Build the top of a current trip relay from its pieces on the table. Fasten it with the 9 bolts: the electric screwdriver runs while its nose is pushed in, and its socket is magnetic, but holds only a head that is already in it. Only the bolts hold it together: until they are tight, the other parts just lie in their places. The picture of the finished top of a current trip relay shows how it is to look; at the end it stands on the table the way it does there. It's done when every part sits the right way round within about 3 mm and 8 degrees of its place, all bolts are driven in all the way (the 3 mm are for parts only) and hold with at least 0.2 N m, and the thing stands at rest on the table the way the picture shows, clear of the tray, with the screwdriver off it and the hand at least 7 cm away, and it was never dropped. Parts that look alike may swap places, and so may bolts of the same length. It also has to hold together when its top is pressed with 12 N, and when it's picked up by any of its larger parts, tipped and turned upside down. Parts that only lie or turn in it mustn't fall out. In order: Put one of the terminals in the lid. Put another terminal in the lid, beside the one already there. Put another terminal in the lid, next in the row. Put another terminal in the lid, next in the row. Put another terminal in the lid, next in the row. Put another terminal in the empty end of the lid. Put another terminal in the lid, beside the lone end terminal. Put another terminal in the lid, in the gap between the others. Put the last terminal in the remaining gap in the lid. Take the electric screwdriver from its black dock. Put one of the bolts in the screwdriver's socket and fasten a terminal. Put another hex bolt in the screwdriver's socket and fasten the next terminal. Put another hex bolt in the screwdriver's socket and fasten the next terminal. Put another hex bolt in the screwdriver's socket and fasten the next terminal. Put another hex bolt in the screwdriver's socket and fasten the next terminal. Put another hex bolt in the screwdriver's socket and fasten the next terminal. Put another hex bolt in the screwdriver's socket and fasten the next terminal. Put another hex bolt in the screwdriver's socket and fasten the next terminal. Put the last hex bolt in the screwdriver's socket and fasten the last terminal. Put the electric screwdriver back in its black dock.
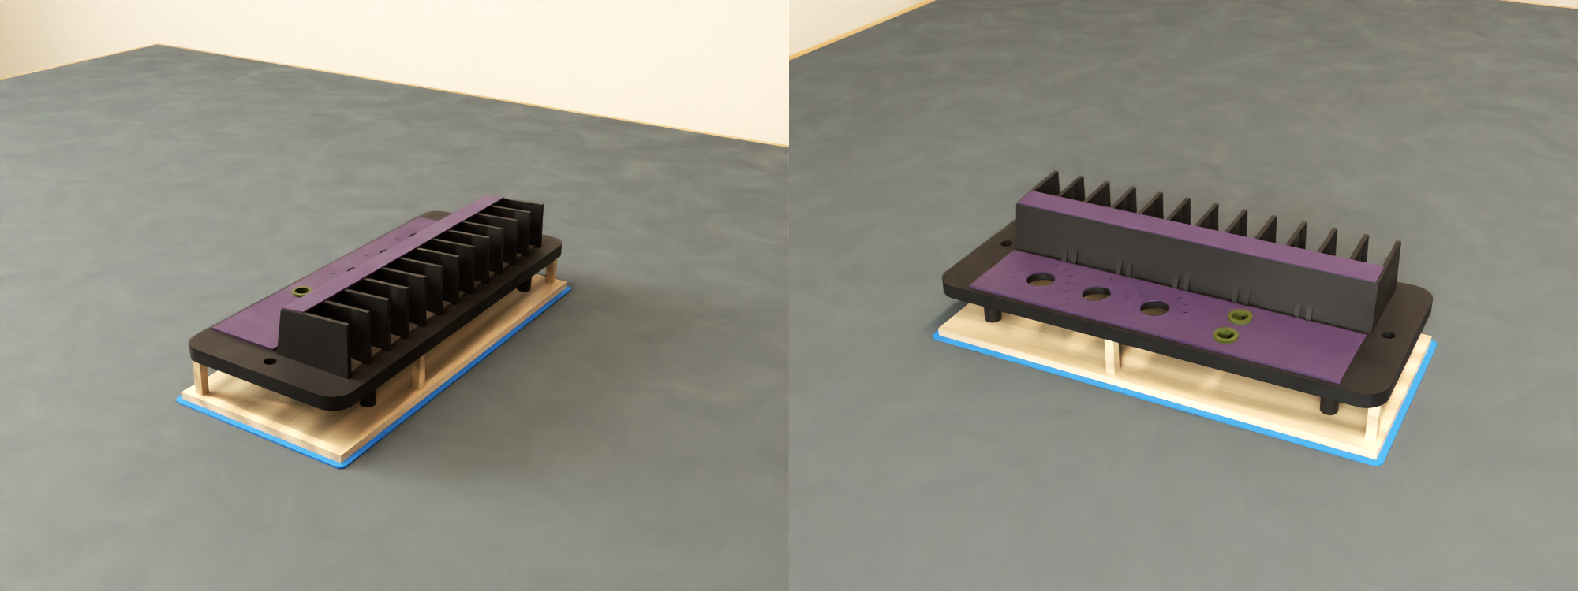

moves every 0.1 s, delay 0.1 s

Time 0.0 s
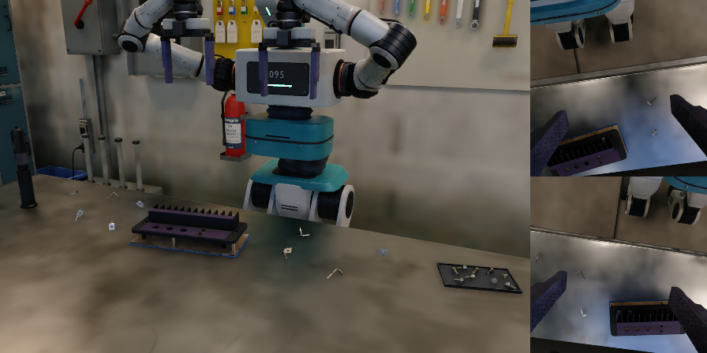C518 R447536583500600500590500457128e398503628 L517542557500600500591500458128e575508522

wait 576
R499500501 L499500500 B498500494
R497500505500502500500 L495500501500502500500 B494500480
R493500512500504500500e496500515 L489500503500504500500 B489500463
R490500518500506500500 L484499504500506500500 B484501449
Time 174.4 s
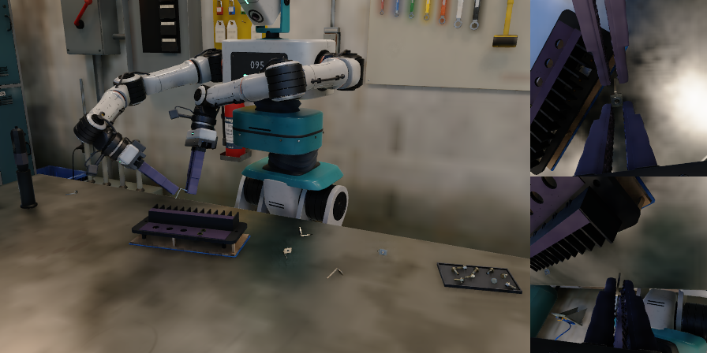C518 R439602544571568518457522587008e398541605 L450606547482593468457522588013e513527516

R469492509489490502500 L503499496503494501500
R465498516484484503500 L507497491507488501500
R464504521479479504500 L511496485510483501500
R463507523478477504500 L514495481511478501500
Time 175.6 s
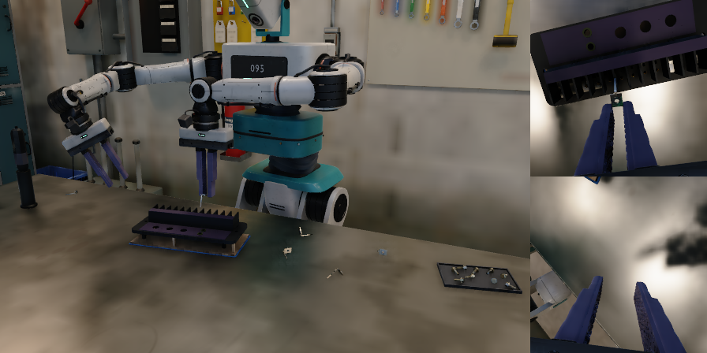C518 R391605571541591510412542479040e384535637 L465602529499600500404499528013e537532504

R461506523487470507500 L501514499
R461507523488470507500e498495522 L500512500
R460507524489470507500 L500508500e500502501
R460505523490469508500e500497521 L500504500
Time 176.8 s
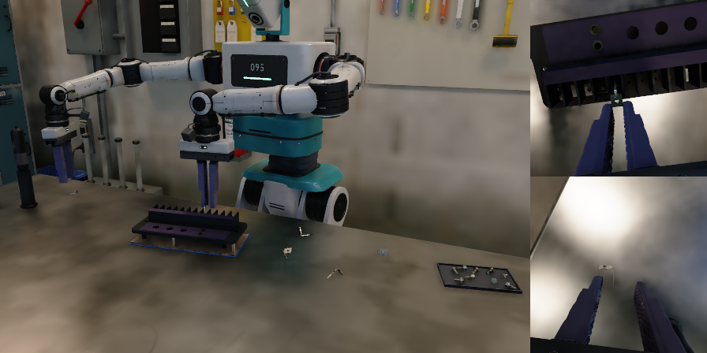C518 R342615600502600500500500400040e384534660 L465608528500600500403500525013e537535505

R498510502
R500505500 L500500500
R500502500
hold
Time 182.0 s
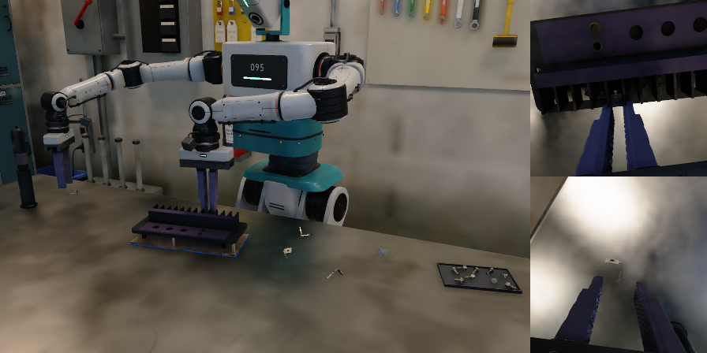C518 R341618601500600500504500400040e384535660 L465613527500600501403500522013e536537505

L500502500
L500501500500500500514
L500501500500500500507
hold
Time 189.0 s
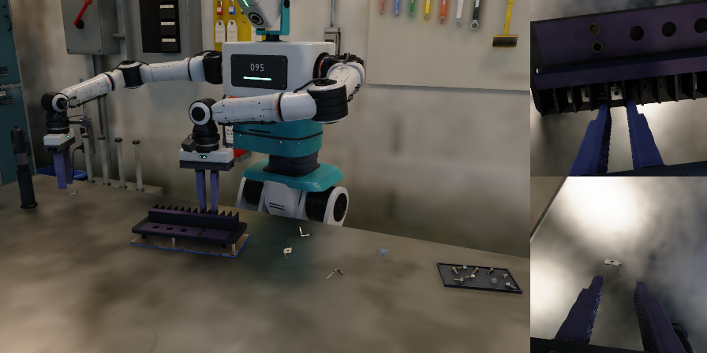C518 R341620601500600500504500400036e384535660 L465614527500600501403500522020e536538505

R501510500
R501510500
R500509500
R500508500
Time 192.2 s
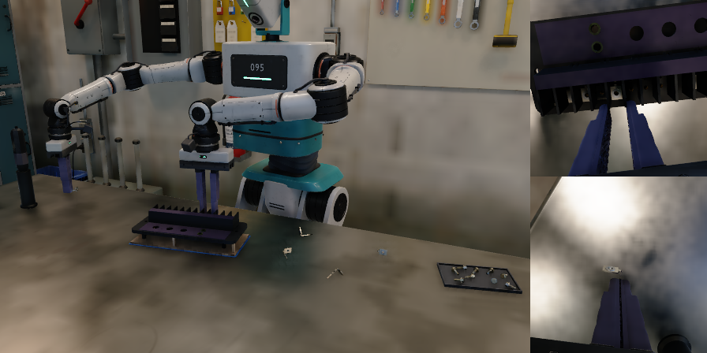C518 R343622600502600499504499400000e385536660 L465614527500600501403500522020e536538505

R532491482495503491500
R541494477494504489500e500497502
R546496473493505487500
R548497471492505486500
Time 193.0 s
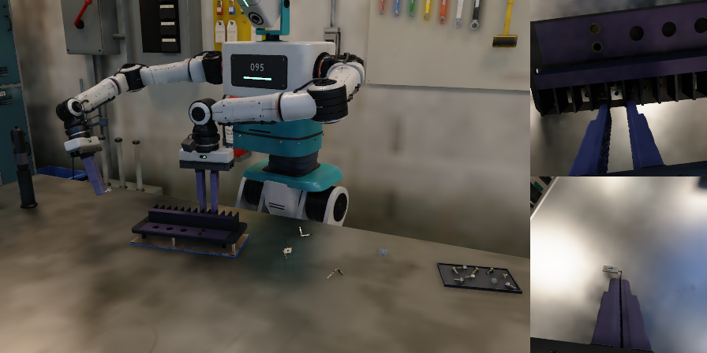C518 R382618578537590478487481403000e385539660 L465614527500600501403500522020e536538505

R546495472493504485500 L501493502
R547496473494504485500 L500486505500501500500
R547497472494504485500e501508492 L498480508500502501508
R547497472494504485500 L492477514502504503500
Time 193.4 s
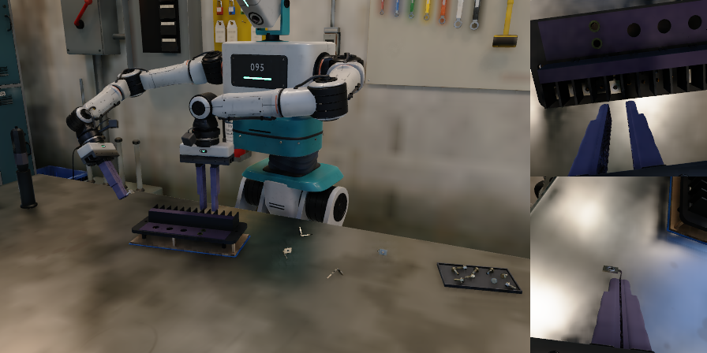C518 R403617565555577467476476406000e385543657 L465608529499600501403499524020e536535505

R545497473494504485500 L484478521504507506500
R545496474495503484500 L475481528506510510500
R545495475495503484500 L468483533507512512500
R542495477495503486500 L468490532507512512500
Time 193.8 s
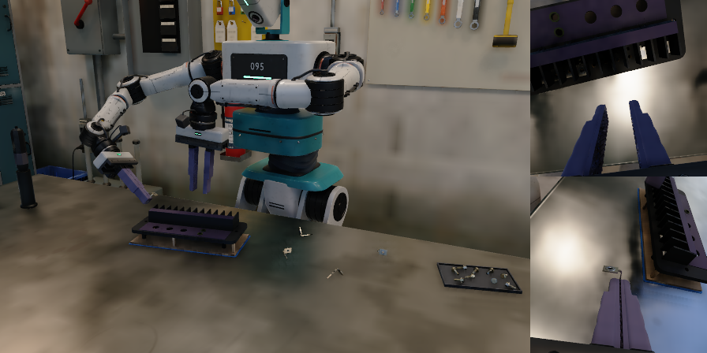C518 R424615553569559458465476409000e387550652 L454599541487599510408484537028e533534506

R537496480495503487500 L472497527505510510500
R528497484497502490500 L480505520503507507500
R518498490498501494500e503507493 L487512513502504504500
R509499495 L493513507
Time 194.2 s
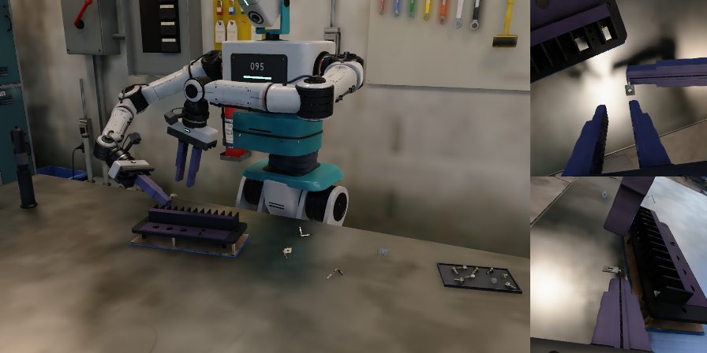C518 R437613546576546454459478411000e389556648 L445601551478596517416472546028e528538508

R503500498499500499500 L497510503
L499506502
hold
hold
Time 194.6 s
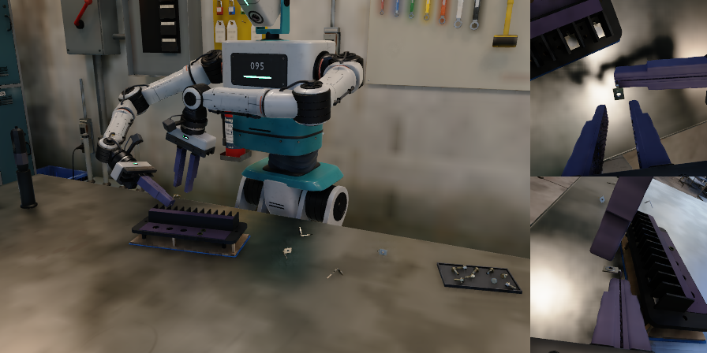C518 R437613546576545453459477412000e389556647 L444604552477596517416472546028e528540509

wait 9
L500500500500500500492
L499502500
L498504501
L497507502
L497509503500500499500
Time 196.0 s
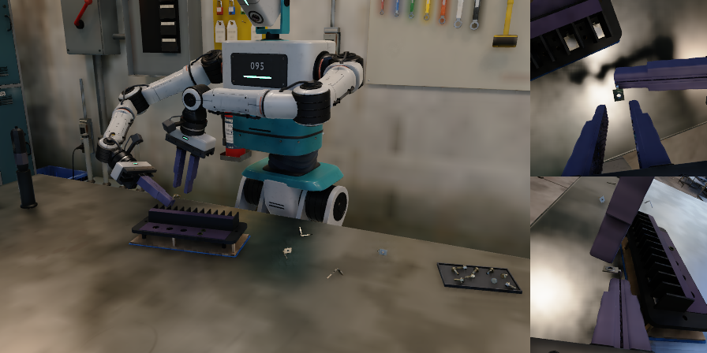C518 R437613546576545453459477412000e389556647 L443605552477596517416472546022e527540509

L498510503
L498509503
L498506502
L499504501
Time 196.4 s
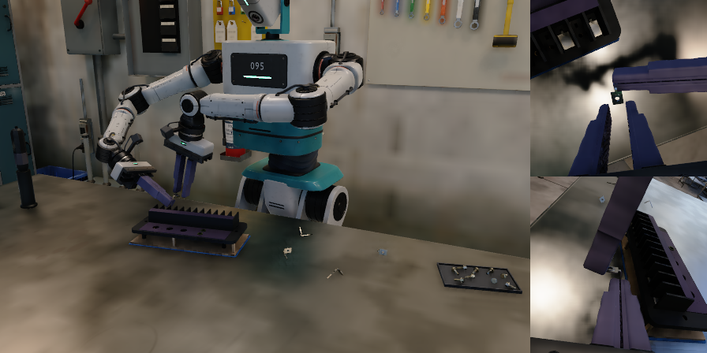C518 R437613546576545453459477412000e389556647 L442609553478596518415473546020e525542510

hold
hold
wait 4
L500500499
L500500498
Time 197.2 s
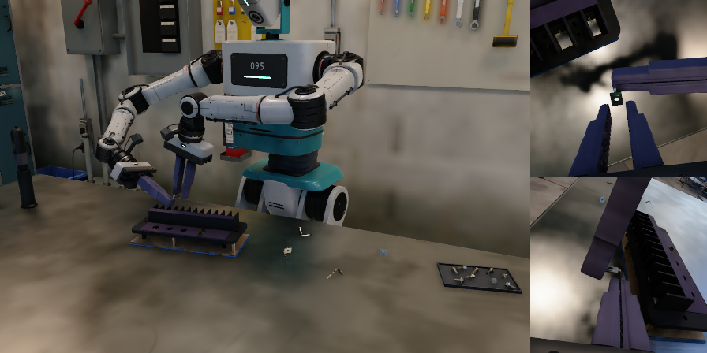C518 R437613546576545453459477412000e389556647 L442610553478596518416472546020e525542510

hold
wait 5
L500500500500500500480
hold
hold
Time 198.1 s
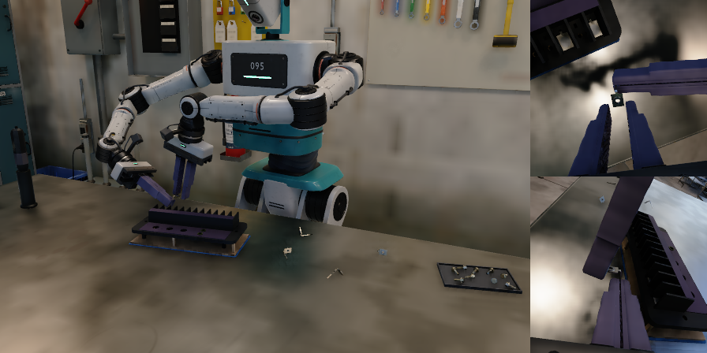C518 R437613546576545453459477412000e389556647 L442610553478596518415472546020e526542510

hold
L500500500
hold
R500500500500500500514
R500500500500500500509
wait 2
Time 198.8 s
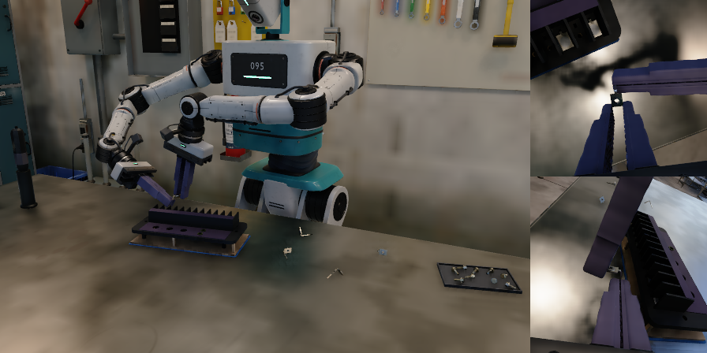C518 R437613546576545453459477412008e389556648 L442610553478596518415472546012e526542510

hold
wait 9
R498499502
R496497503
R491494506
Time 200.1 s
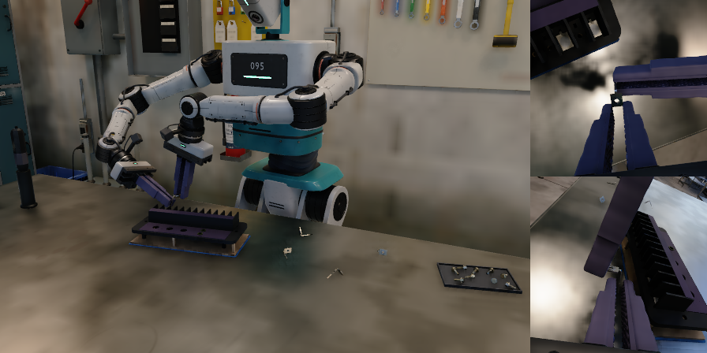C518 R437613546576545453459477412008e389556648 L442610553478596518415472546012e526542510

R487491509500500500520
R488488514 L501496498500499499500
R493486518 L504491494499499498500
R502484522 L509485487498497497500
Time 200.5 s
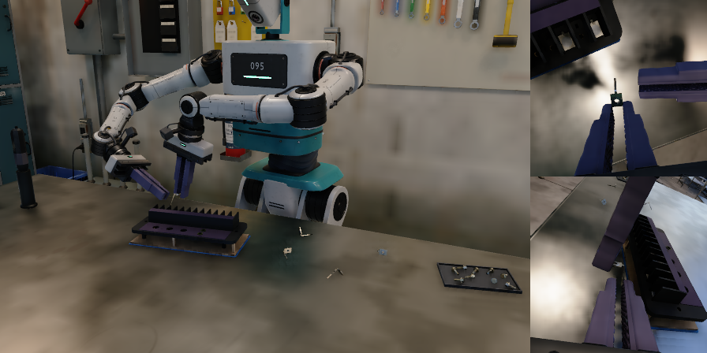C518 R432608552576545453459477412027e388552655 L443608552479596517415474545012e526541510

R511484525 L514480480497494494500
R516484526 L520479473496492492500
R517484524 L526482468495491490500
R514487519 L527490468494491490500e509482495
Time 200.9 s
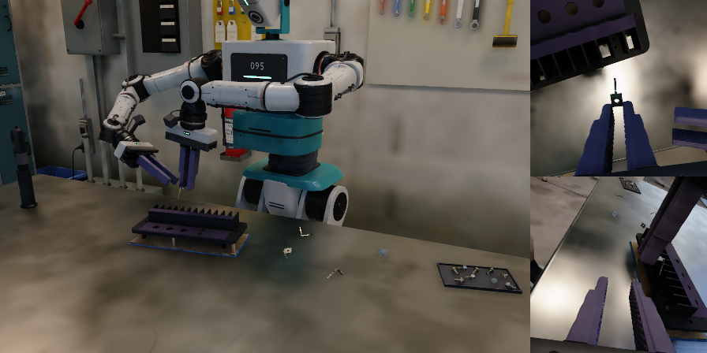C518 R438601563576545453459477412028e388546666 L452599540488599509408486536012e530534507

R510492513 L525501470494491490500
R505496507 L519511476495492492500
L512517484497495495500
L507518492498498498500
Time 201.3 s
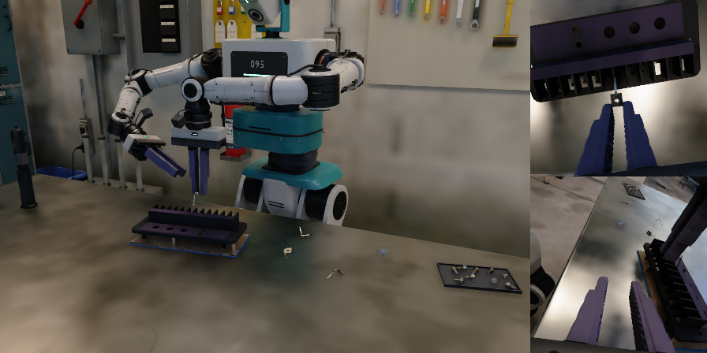C518 R441598567576545453459477412028e388543670 L460603530499600502403499526012e532532506

R500500500 L502516498
L500512500499500500500
L500508501
hold
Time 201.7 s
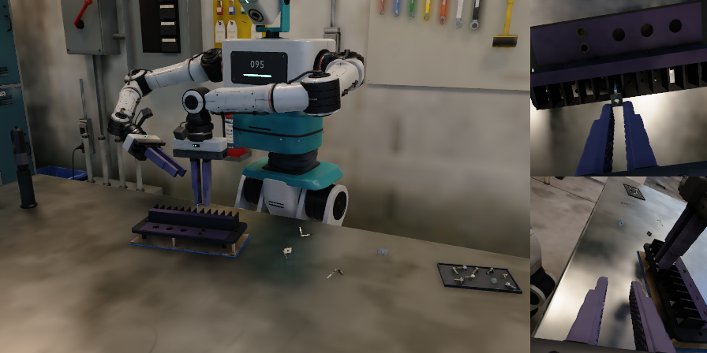C518 R441598567576545453459477412028e388543670 L461608529500600500403500525012e532534506

hold
hold
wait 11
L499501500500498500500
L499502500500496500500
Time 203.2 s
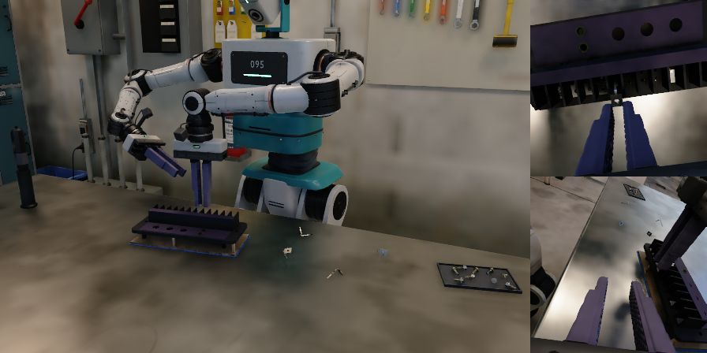C518 R441598567576545453459477412028e388543670 L461608529500600500403500525012e532534506

L499503500500497500500
L500503500
L501504500
L501504500
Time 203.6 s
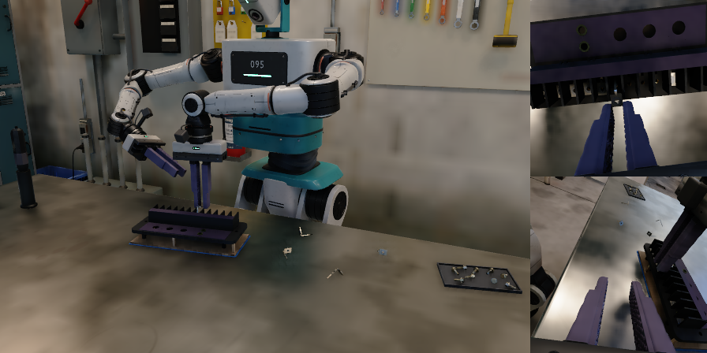C518 R441598567576545453459477412028e388543670 L461609529500600500402500521012e532535506

L500504500
L500503500
L500502500501500502500
L500501500502500505500
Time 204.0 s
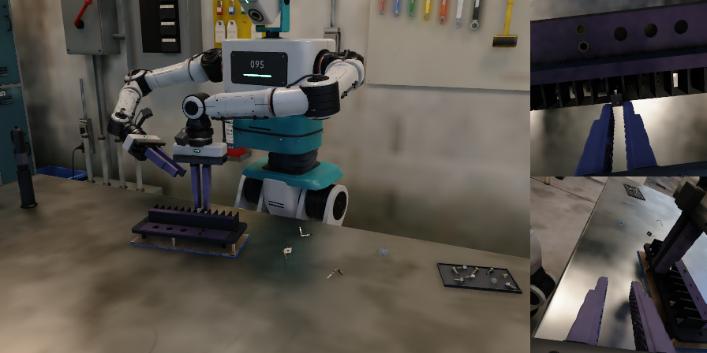C518 R441598567576545453459477412028e388543670 L461611529499600500402499522012e533536506

L500501500501500503500
L500501499499500497500
L499501500498500493500
L500500500498500493500
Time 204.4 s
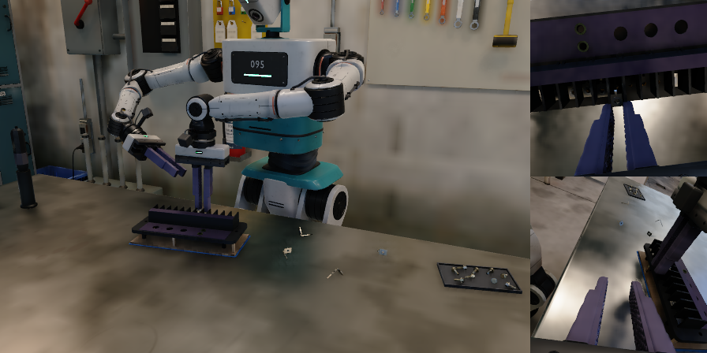C518 R441598567576545453459477412028e388543670 L461612529499600501402499522012e531536507

L500500500499500498500
L500500499500500503500
L500500500502500506500
L499500501502500507500
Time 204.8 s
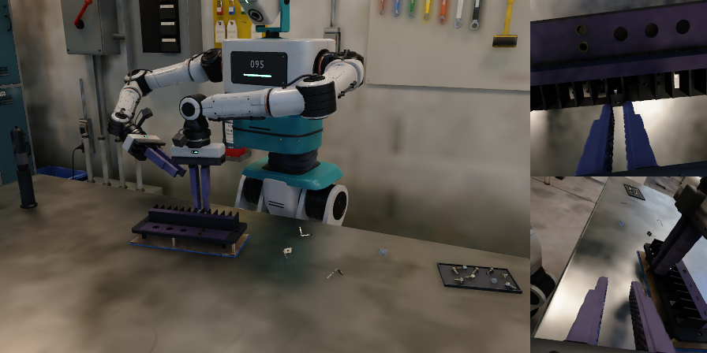C518 R441598567576545453459477412028e388543670 L461612529500600500402500522012e533536506

L499501500501500503500
L500501499499500497500
L500501500498500494500
L500501500498500493500
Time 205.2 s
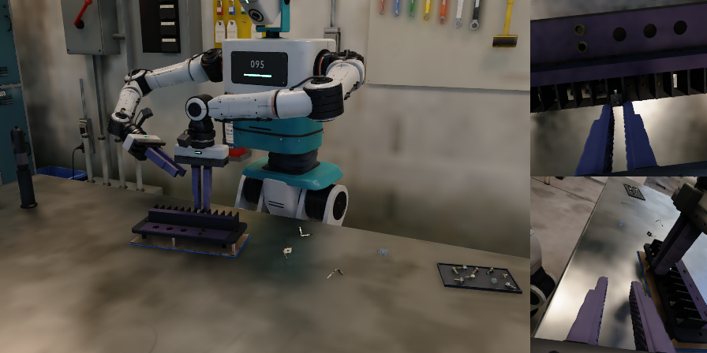C518 R441598567576545453459477412028e388543670 L460612529499600500402499522012e531536507

L501501499500500497500
L500501500501500503500
L500501500502500507500
L500501500502500507500
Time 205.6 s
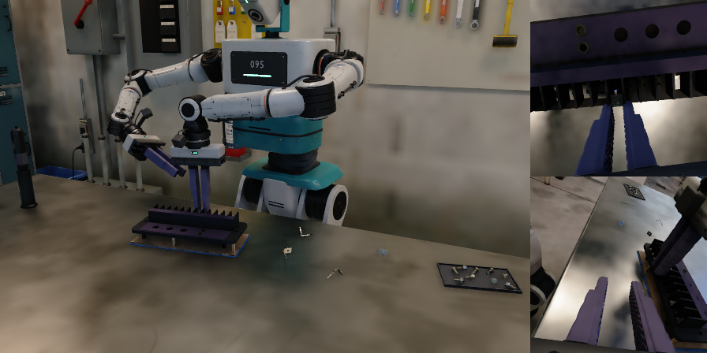C518 R441598567576545453459477412028e388543670 L460612529500600500402500522012e533537506

L500501499501500503500
L500501499499500497500
L500502500499500496500
L500503499
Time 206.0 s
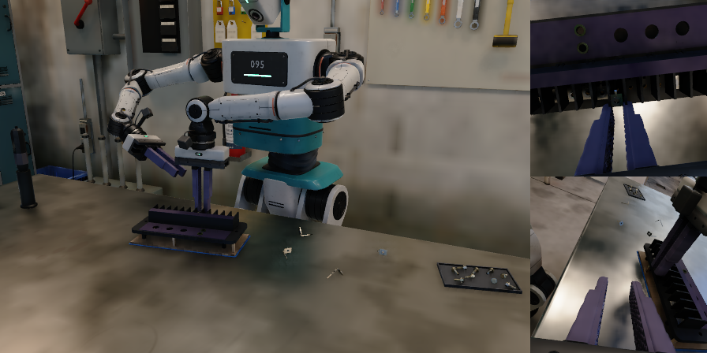C518 R441598567576545453459477412028e388543670 L460613529499600501402498522012e533537507

hold
hold
hold
hold
hold
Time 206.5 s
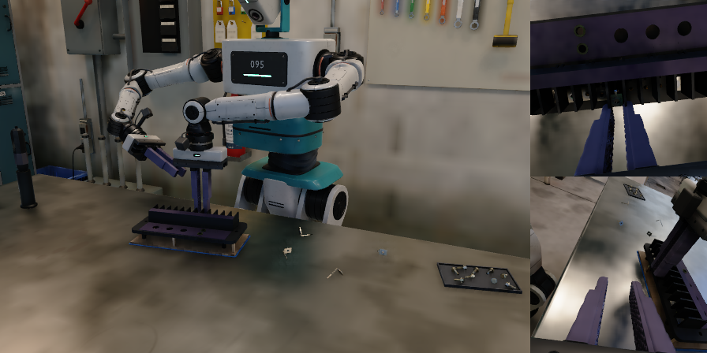C518 R441598567576545453459477412028e388543670 L461613528499600501402499521012e533537507

hold
L500501500
hold
L500502500
L500502500500500499515
L500501499500500499507
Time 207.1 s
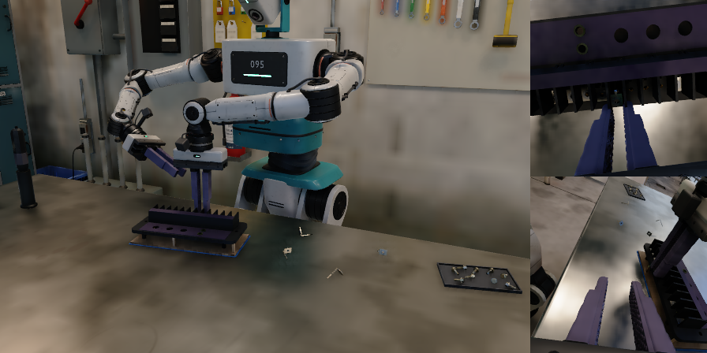C518 R441598567576545453459477412028e388543670 L461614528500600501402500521012e532538507

hold
hold
L499500500
hold
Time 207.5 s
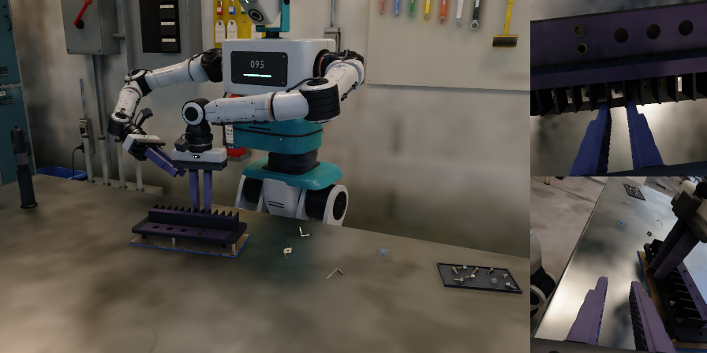C518 R441598567576545453459477412028e388543670 L461614528500600501402500521019e532538507

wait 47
L500497500
L501492501
L503486502
L505481502500501500520
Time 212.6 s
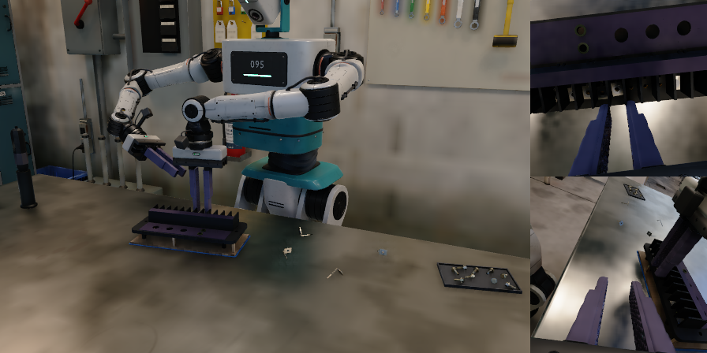C518 R441598567576545453459477412028e388543670 L461611529500600501402500521019e533536506

L512483497501504498500
L521489489502506497500
L531495479503509496500
L537499472503511495500
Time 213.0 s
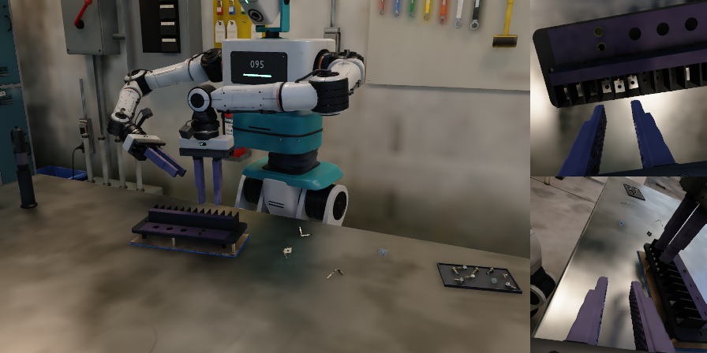C518 R441598567576545453459477412028e388543670 L470605524504600503405503531039e540533504

L540501470504512494500
L540503469504513494500
L540504468504513495500
L540505467505512495500
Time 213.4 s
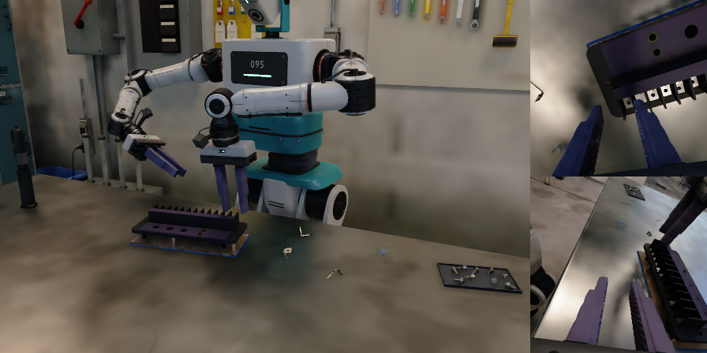C518 R441598567576545453459477412028e388543670 L488606510512599507413507549039e554533501

L539505467505512495500
L538504468505512495500
L538503467505512495500
L538503466505512496500e515496501
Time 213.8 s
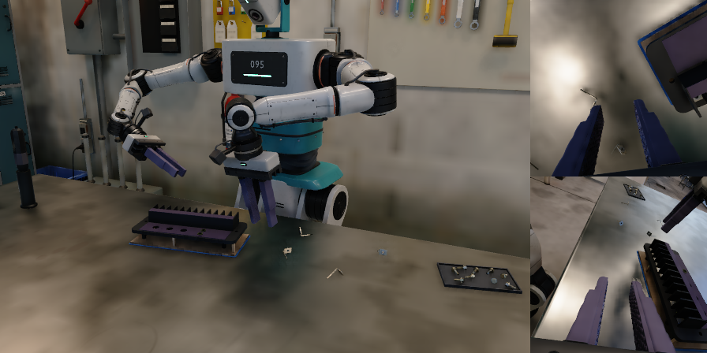C518 R441598567576545453459477412028e388543670 L505608495521597513424508565039e564533501

L538503466506512496500
L538503466506512496500
L537503467506512496500
L536501467506512496500
